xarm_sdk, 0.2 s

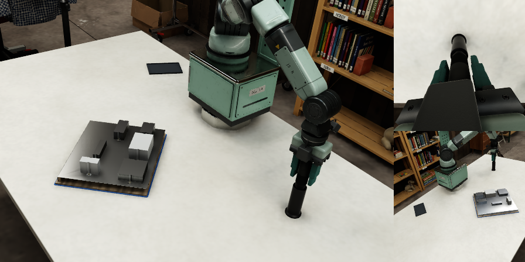R 176 499 901, 0 0 -100, 20 -98 0, 44. Camera 1040 1033 1687, -54 -62 -57, -78 62 7
arm.set_servo_cartesian([175.8, 499.4, 900.8, 179.8, -0.1, 11.5])
arm.set_gripper_position(394)

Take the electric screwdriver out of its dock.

arm.set_servo_cartesian([175.9, 499.4, 898.1, 179.8, -0.1, 11.4])
